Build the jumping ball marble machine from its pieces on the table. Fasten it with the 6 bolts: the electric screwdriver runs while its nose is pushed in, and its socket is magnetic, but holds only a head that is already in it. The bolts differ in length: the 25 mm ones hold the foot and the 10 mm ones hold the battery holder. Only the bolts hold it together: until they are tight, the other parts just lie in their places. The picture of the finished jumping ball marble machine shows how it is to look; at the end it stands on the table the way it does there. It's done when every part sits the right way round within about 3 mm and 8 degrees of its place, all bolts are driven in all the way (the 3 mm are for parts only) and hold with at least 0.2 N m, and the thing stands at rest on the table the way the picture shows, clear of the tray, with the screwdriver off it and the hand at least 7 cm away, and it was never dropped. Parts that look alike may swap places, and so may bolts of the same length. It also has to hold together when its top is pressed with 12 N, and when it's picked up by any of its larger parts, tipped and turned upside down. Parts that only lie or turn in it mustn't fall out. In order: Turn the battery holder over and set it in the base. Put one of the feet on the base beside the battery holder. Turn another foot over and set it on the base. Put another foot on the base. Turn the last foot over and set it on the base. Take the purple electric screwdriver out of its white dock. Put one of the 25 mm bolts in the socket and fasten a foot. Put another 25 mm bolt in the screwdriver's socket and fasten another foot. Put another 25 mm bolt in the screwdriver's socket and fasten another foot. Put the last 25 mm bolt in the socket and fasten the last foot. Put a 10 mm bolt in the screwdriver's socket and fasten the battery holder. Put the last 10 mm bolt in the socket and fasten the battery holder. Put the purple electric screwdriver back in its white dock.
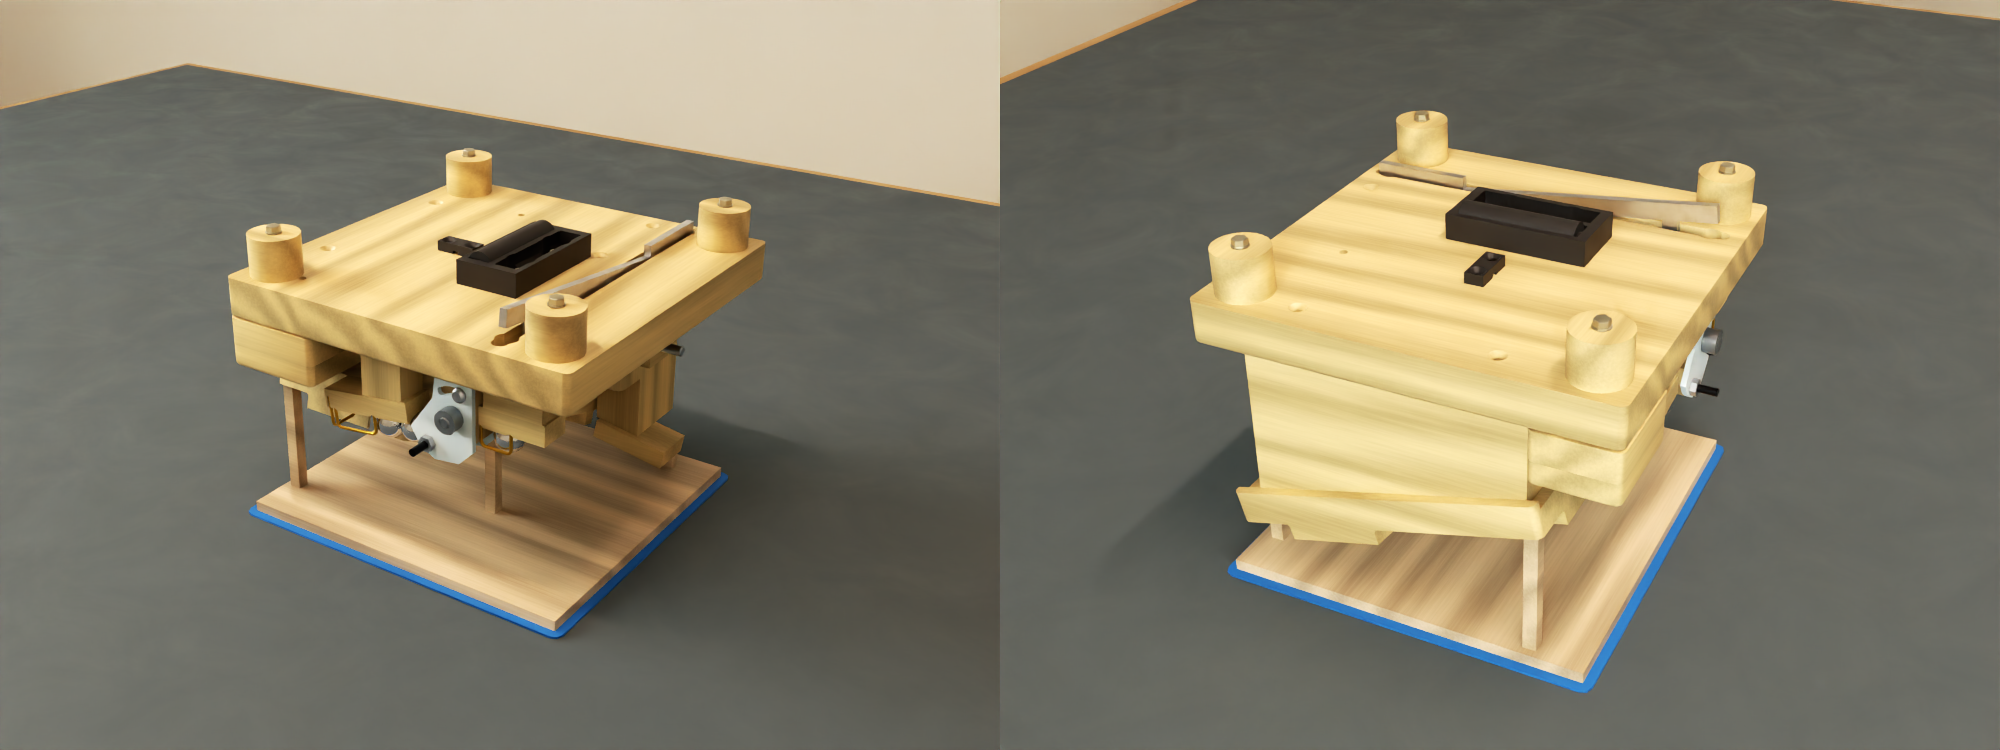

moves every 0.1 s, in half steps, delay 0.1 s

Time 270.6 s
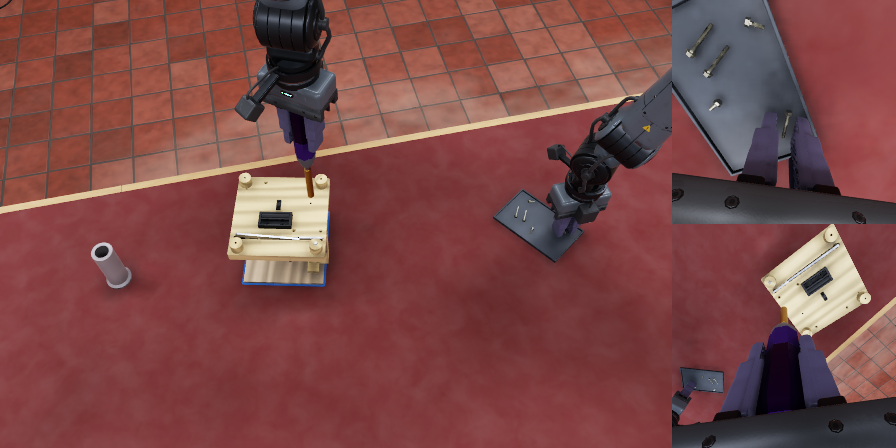C557 R479678402500600499411501546029e418582431 L600769416500600499598500521006e622627405

L502502499
L501502497
L499502498
hold
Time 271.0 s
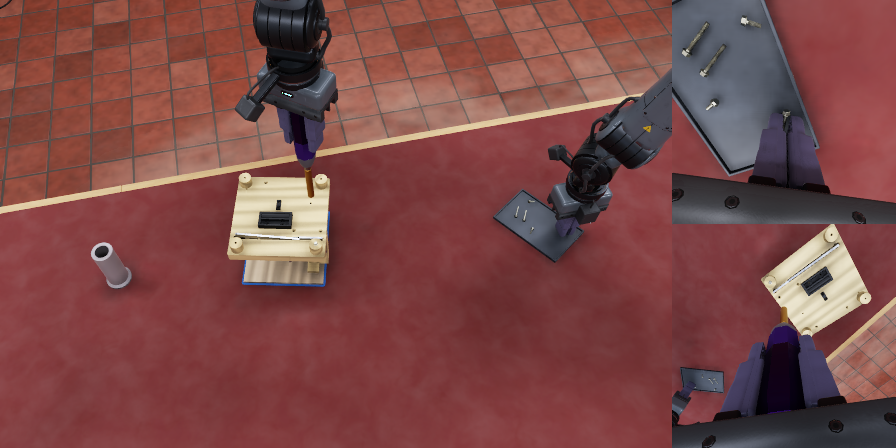C557 R479678402500600499411501546029e418582431 L601769416500600499598500521006e622627405

hold
L500500500500500500494
hold
hold
hold
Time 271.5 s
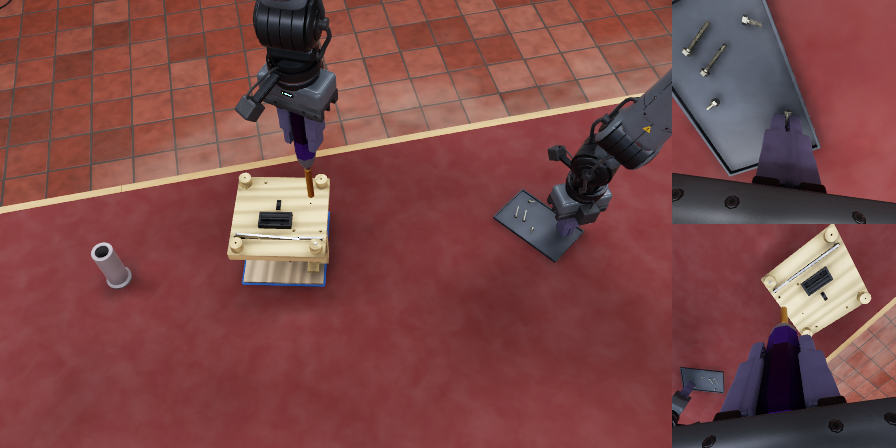C557 R479678402500600499411501546029e418582431 L600769416500600499598500521002e622627405

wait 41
L500498500
L499492498
L495482497501506502500
L485474499500516506500
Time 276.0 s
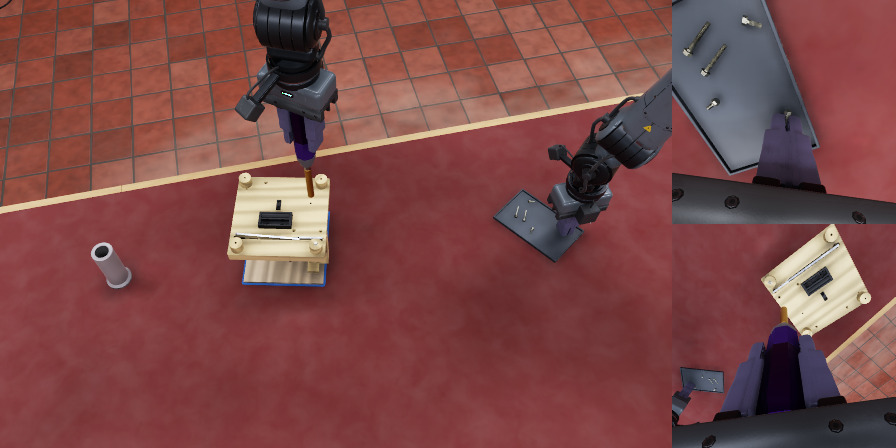C557 R479678402500600499411501546029e418582431 L600768416500600499598500521002e623625405

L474468498499532511500
L460466494499552515500
L448466490496570520500
L436470489494580525500
